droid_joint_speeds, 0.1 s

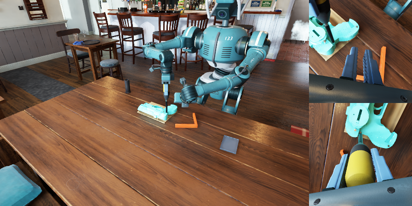R joints 80 36 -78 97 -97 97 119, 474 -148 956, -1 1 -100, -85 -52 0, 37. L joints 73 -1 -65 32 -73 106 70, 488 -30 932, -61 -47 -64, -57 82 -5, 12. Torso joints 395. Base. Camera 1279 373 1443, -69 -52 -51, -59 80 -3

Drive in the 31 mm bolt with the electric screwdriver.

[0.01, -0.01, 0.00, -0.02, 0.01, 0.01, -0.07, 1.00, 0.01, -0.01, 0.00, -0.03, 0.00, 0.00, -0.01, 0.89, 0.000, 0.000, 0.000, 0.00]
